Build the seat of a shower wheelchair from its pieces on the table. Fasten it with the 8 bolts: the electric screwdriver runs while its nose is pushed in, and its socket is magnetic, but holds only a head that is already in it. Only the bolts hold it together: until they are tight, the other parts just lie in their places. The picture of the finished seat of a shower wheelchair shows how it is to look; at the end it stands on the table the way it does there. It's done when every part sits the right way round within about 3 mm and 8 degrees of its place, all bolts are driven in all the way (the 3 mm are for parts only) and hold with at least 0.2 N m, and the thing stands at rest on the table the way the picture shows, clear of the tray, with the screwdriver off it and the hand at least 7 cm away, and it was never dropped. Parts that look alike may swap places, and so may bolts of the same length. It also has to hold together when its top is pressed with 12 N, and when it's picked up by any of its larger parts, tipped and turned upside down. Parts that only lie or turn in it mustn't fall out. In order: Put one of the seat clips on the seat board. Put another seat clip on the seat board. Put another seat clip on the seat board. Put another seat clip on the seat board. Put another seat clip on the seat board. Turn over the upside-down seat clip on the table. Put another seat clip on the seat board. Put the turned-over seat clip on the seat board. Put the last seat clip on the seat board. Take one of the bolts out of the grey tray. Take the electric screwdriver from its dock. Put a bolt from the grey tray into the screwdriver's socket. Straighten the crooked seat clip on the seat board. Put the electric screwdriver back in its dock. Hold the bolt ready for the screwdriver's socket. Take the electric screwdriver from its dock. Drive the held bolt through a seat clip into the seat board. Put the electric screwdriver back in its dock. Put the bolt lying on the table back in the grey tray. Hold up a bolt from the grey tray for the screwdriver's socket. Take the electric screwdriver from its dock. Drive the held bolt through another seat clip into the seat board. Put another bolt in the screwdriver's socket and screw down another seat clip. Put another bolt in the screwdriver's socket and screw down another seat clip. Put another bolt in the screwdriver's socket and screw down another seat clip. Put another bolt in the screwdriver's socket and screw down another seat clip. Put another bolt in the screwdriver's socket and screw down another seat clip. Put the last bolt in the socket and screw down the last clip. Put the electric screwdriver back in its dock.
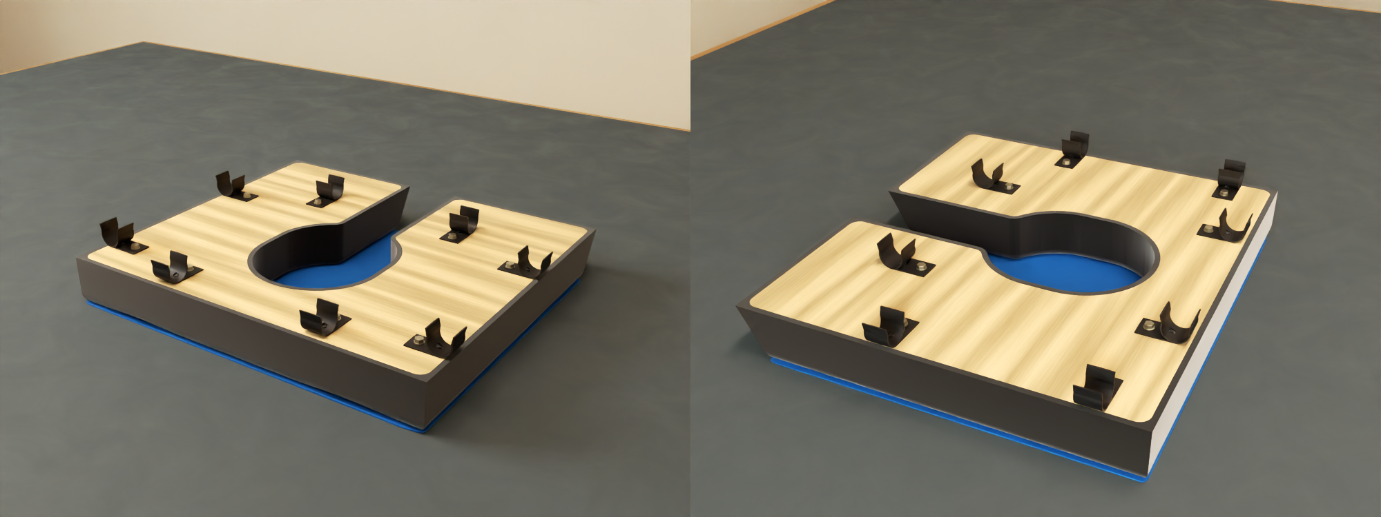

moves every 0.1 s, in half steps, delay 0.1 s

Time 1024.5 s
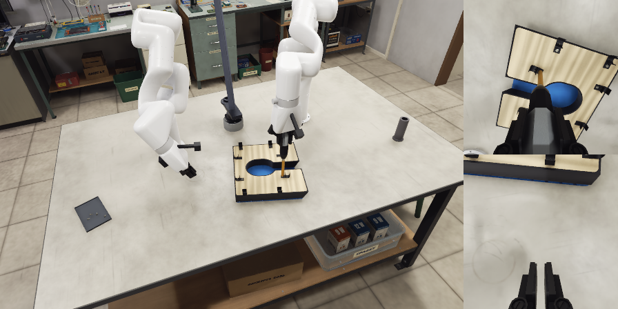C540 R446708474545589506513500401008e428593557 L535677478500600501405500469029e568593576

L500496498
L501496496
L501498496
L498500498
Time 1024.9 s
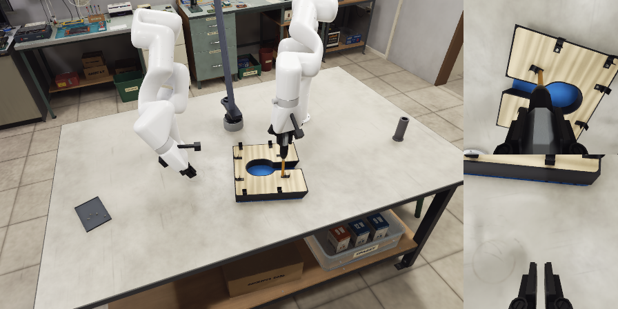C540 R446708474545589506513500401008e428593557 L535677477500600501405500469029e568593576

L498502500
L500502500
L500502500
L500502500
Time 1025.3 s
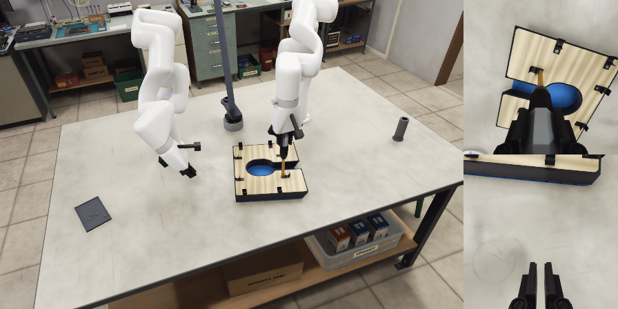C540 R446708474545589506513500401008e428593557 L535677477500600501405500469029e568593576

hold
L500504500
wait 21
R497500494500500502504
R491500479499502508500 L500508500
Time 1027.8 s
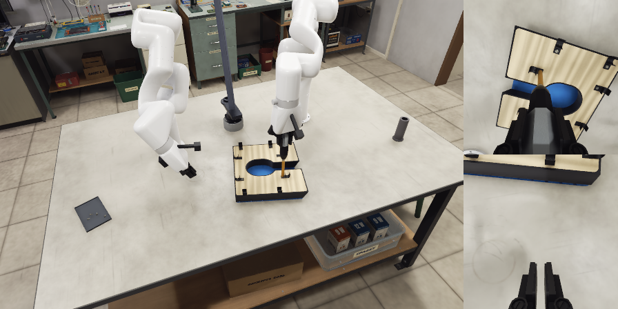C540 R446708474545589506513500401008e428593557 L535677477500600501405500469029e568593575

R482498457498506514500 L500510502
R471494433497510524500 L500510502
R463492416498516530500 L500508502
R457490403499522534500 L500510502
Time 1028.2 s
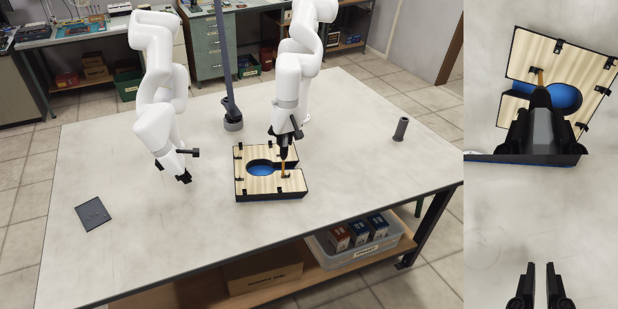C540 R440707460529596502504501400012e426592549 L535678477500600501405500469029e568593575

R446494408501532534500
R431496414502550531500
R419498430503566525500
R413498442502576516500 L500510502
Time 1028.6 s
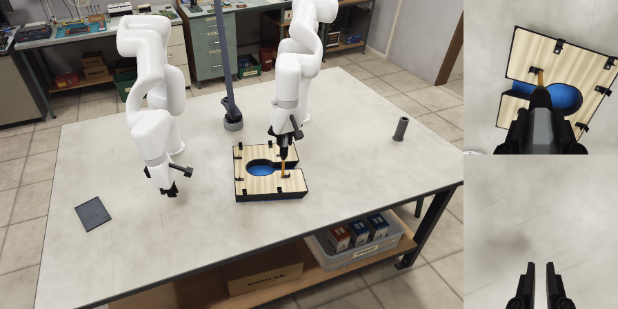C540 R427707445512599498473501404012e419591536 L535678477500600501405500469029e568593576

R415496454502580512500
R415496460505582509500
R418494465503582506500
R417498471503582505500
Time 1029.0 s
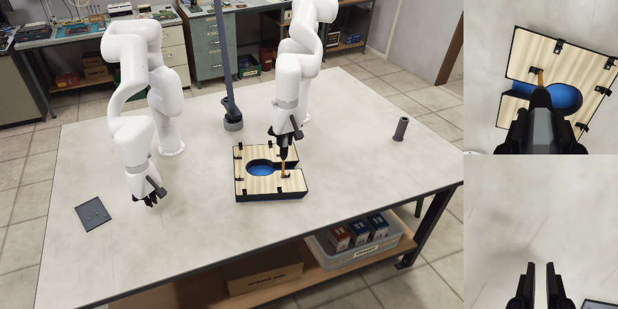C540 R410706436503600497426501433012e412592530 L535678477500600501405500469029e568593575

R419498475502582502500
R420496479502582500500
R425498484502582500500
R427500484502582500500e466508483 L502510500
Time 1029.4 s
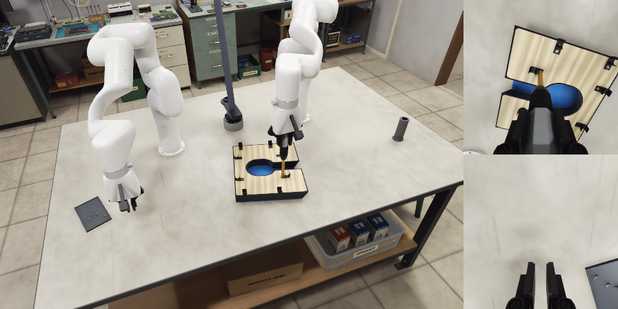C540 R394705432501600498401501486012e405593525 L535678477500600501405500469029e568593575

R431504489502580500500
R431504491502582500500
R432506495502584500500
R438506496502582500500
